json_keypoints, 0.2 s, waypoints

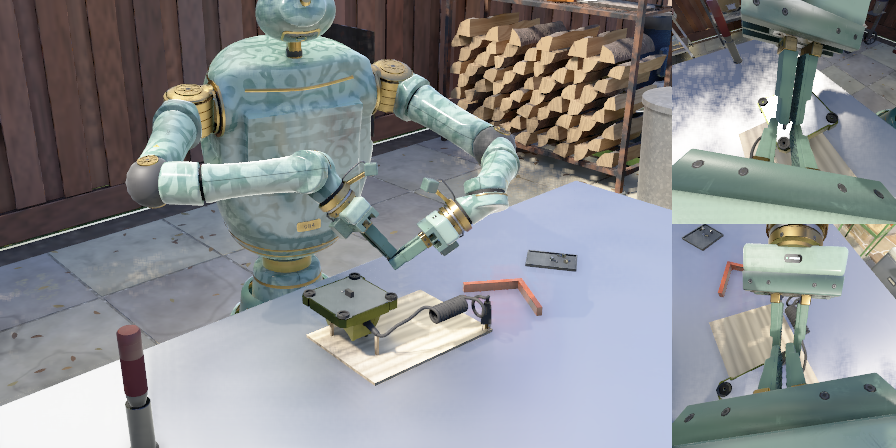R 553 -5 951, 33 59 -74, 93 -7 37, 7. L 565 7 932, -17 -82 -55, -90 36 -26, 18. Base. Camera 1804 -674 1623, -84 38 -40, 42 91 -2
{"right": {"points": [513.3, -75.8, 1039.7, 540.8, -4.1, 946.5, 565.8, -6.0, 956.3]}, "left": {"points": [585.1, 105.2, 997.4, 548.2, 13.5, 926.7, 582.3, 0.0, 936.7]}, "base": [0.0, 0.0, 0.000]}

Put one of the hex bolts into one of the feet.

{"right": {"points": [513.6, -75.4, 1039.3, 544.3, -4.0, 947.3, 562.8, -5.3, 954.6]}, "left": {"points": [585.2, 105.9, 996.5, 549.6, 13.6, 926.3, 580.9, 1.2, 935.4]}, "base": [0.1, 0.0, 0.000]}
